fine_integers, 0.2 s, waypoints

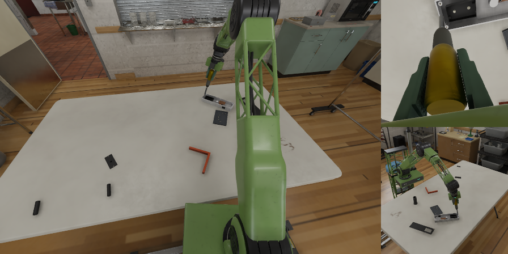R 1001 92 196, -3 23 -97, -50 -84 -18, 34. Base. Head 2 48. Camera 19 198 746, 67 2 -74, 3 -100 0
100057,9153,19584,-28227,7578,1303,3442,0,0,0,336,8361

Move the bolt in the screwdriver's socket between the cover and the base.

100276,9502,20389,-28599,7730,1538,0,-3,-5,-3,341,8361
